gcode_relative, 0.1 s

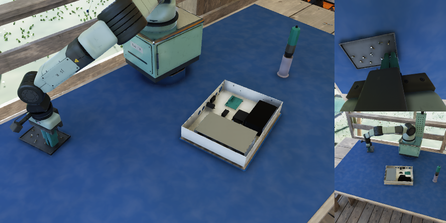R 74 -555 26, 0 0 -100, 95 32 0, 6. Camera 876 -760 830, -55 49 -68, 67 74 0

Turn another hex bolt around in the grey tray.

G91 G1 X0.1 Y0.6 Z-3.3 A0.0 B0.0 C0.0 S6.0
